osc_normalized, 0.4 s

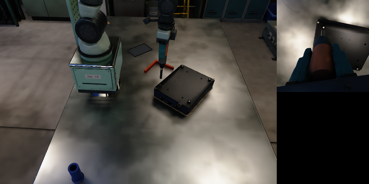R 317 -65 279, 0 -1 -100, 26 96 -1, 37. Camera 266 -872 831, -5 70 -71, 100 7 -1

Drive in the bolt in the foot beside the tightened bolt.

[-0.001, 0.012, -0.033, 0.000, 0.000, 0.000, 1.00]
